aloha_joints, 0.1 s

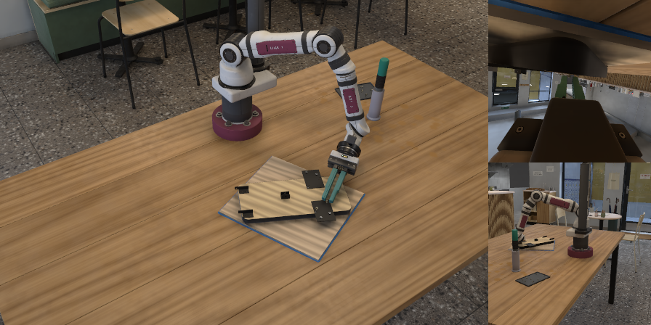R joints -29 66 94 -108 84 -47, 470 -3 46, 46 -82 -35, 86 50 -4, 10. Camera 1183 -754 1045, -63 42 -65, 55 83 0
[-0.501, 1.154, 1.649, -1.882, 1.463, -0.826, 0.12]

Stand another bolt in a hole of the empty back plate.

[-0.503, 1.144, 1.655, -1.879, 1.465, -0.831, 0.12]
